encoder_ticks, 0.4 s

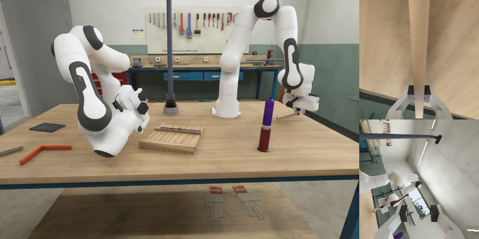R joints -13 60 27 93 55 131 -43, 488 -116 990, -71 41 57, 49 -28 83, 35. L joints -69 17 -3 152 4 10 -140, 181 755 805, 0 0 -100, -90 -43 0, 13. Camera 1343 6 1186, -94 4 -33, 4 100 0
1899,2729,2356,3102,2675,3544,1561,35,1258,2243,2017,3777,2092,2167,452,13

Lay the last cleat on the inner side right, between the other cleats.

1976,2691,2349,3063,2617,3407,1530,35,1312,2091,2030,3820,2071,2283,499,0
